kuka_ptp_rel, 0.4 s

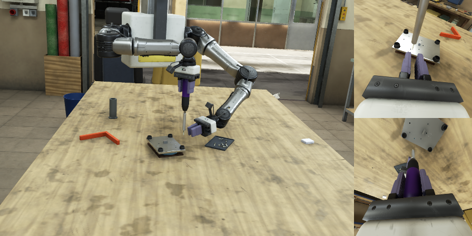R joints 90 20 -88 86 -90 92 -59, 563 -43 269, 1 1 -100, -82 -57 -1, 32. L joints 60 31 -96 82 4 22 -124, 551 5 74, 22 -95 -21, -97 -22 0, 13. Torso joints 326. Base. Camera 1943 -690 633, -87 39 -31, 39 92 6

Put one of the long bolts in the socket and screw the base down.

R: PTP_REL {A1 -1.17, A2 2.84, A3 -0.21, A4 0.60, A5 -0.79, A6 -0.73, A7 -36.70}
R: GRIP(0.0)
